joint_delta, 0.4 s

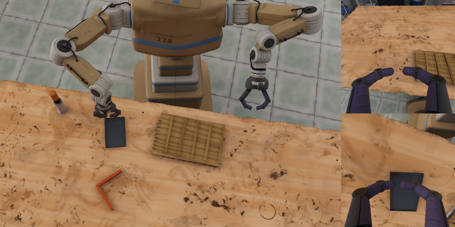R joints 117 45 -121 107 -72 11 57, 389 -335 44, 0 0 -100, -4 100 0, 10, tips 0 -14 130, 0 13 130. L joints 141 56 -114 138 -70 -17 -105, 458 297 233, 74 -6 -67, -9 -100 0, 17, tips 0 17 130, 0 -16 130. Torso joints 379. Base. Camera 1052 -116 1742, -37 4 -93, 5 100 2

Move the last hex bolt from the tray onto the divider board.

R467499496495520473509501t500500500i500500500 L500500500500500500500501t500500500i500501500 B500500500
